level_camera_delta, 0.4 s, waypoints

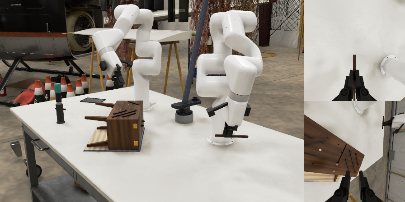R -160 355 1584, 39 75 -54, 35 -66 -67, 20. L 291 486 1255, -15 97 21, -12 -23 97, 5. Camera 635, 0 27 96, 100 2 0

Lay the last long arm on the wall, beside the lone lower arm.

R495493495489491503500 L427473549499557522495
